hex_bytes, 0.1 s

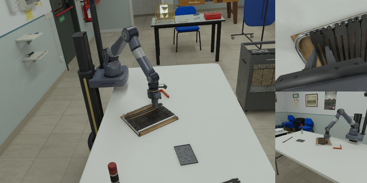R 32 944 1495, 0 100 0, 50 0 -87, 27. Base. Camera 986, -5 48 88, 100 10 0

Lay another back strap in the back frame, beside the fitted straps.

7FD7F7818800800800CE6800800800
